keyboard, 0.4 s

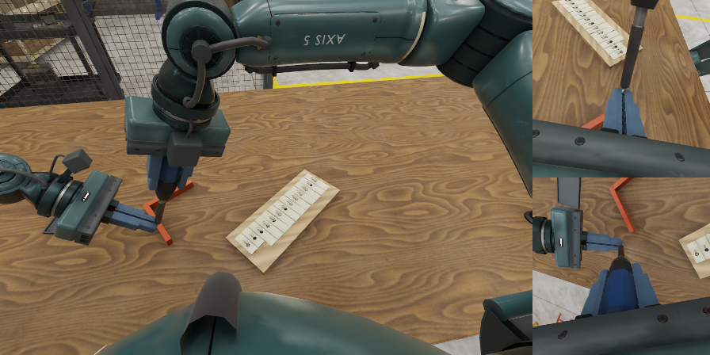R -146 251 238, -42 91 -1, 83 39 41, 29. L -214 370 237, 80 59 2, -1 4 -100, 2. Base. Camera 482, 0 72 69, 100 0 0

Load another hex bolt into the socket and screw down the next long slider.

R> x28 L> a2 r1 s1 x2
